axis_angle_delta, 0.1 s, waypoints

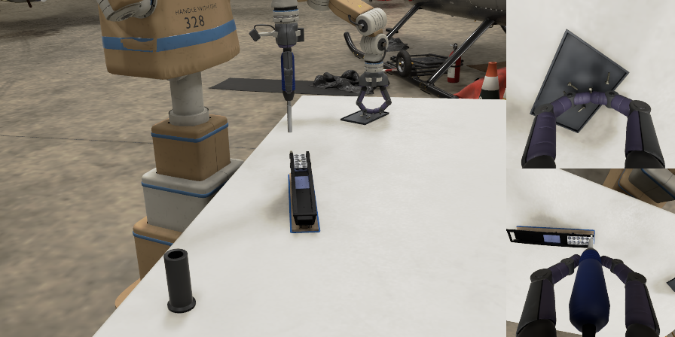R 445 -178 239, 1 -2 -100, -46 89 -2, 26, tips 0 -22 146, 0 21 146. L 475 387 9, 0 0 -100, 94 35 0, 0, tips 0 7 129, 0 -6 130. Base. Camera 1042 -1380 558, -47 80 -37, 87 49 -6

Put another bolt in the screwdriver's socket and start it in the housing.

right position: 0.0 0.0 0.1; rotation: 0.80 -0.09 -0.59 0.4; gripper: 1.1; thumb: 0.0 1.6 -0.6; index: 0.0 -2.3 -1.0
left position: 0.0 0.1 0.5; rotation: 0.86 0.08 0.50 0.1; gripper: 0.1; thumb: 0.0 -0.8 -0.5; index: 0.0 1.5 -1.1
base: 0.0 0.1 0.0
